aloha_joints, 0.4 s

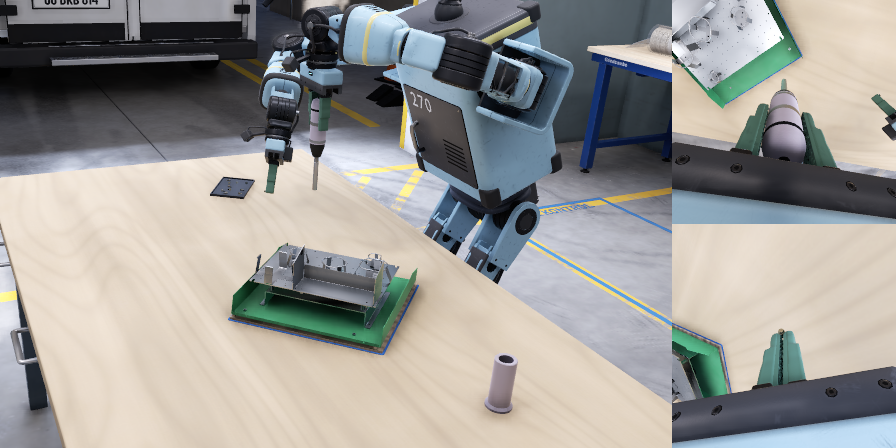R joints 100 48 -102 112 -115 47 99, 488 -144 843, 28 37 -89, -39 -80 -45, 2. L joints 131 31 -94 93 106 -95 62, 504 144 1101, 0 0 -100, 0 -100 0, 36. Torso joints 446. Base. Camera 1231 1580 1546, -44 -81 -39, -89 46 6
[2.282, 0.547, -1.645, 1.629, 1.855, -1.656, 1.085, 0.33, 1.742, 0.834, -1.787, 1.949, -2.014, 0.819, 1.735, 0.01, 0.446, 0.000, 0.000, 0.000]

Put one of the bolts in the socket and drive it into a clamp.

[2.282, 0.547, -1.645, 1.628, 1.856, -1.656, 1.084, 0.00, 1.788, 0.657, -1.848, 1.962, -2.257, 0.718, 1.448, 0.00, 0.446, 0.000, 0.000, 0.000]
